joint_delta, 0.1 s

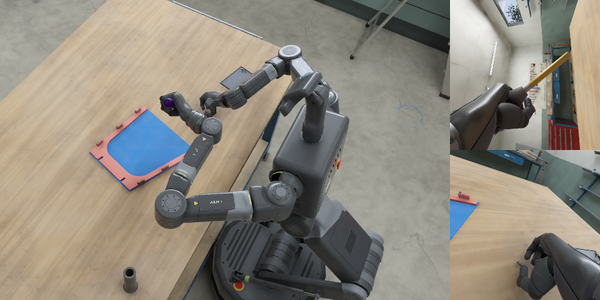R joints 78 51 -87 122 31 -89 116, 500 -201 12, 17 18 -97, 79 -61 2, 4, tips 18 33 106, 18 61 107, 7 43 74, -10 40 66, -21 39 59. L joints 97 38 -82 128 4 -80 32, 565 86 298, 87 33 -36, -48 73 -49, 0, tips 36 -63 103, 20 -35 71, 5 -34 71, -9 -30 67, -21 -29 65. Torso joints 190. Base. Camera 1 1078 1631, 17 -57 -80, -89 -43 12

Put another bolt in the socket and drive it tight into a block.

R496498497499495509494499t500500500i500500500m500500500r500500499l500500500 L501500502500505500500500t499498499i502491486m499490488r498489486l500490482 B500500500
